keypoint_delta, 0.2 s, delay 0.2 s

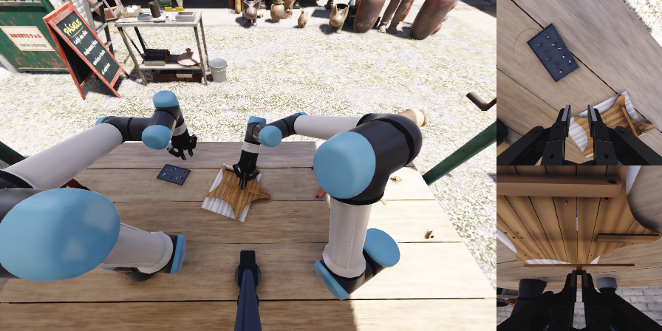R -23 762 457, -22 77 -61, 95 2 -32, 7. L -275 665 544, -1 100 0, 76 1 65, 26. Camera 855, 0 81 59, 100 0 0

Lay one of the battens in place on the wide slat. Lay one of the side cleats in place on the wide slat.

R451543501497469470484469473 L500500500500500500500500500
